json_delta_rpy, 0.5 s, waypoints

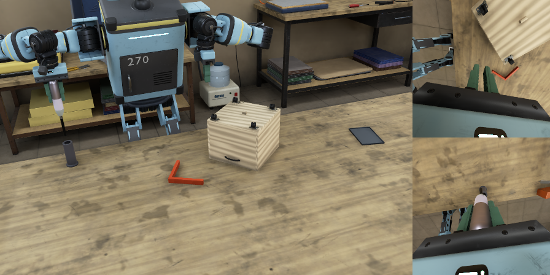R 389 -407 1070, 0 0 -100, 1 -100 0, 32. L 423 161 1065, 0 -1 -100, 99 -13 0, 12. Base. Camera 1882 -319 1622, -84 27 -47, 33 94 -5

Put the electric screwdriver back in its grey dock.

{"right": {"position": {"x": -8.2, "y": 0.5, "z": -26.3}, "rotation": {"roll": 0.0, "pitch": 0.1, "yaw": -0.7}, "grip": 0.00}, "left": {"position": {"x": 0.2, "y": 0.2, "z": -0.2}, "rotation": {"roll": -0.9, "pitch": -0.1, "yaw": 0.1}}, "base": {"forward": 0.1, "left": 0.1, "turn_left": 0.0}}
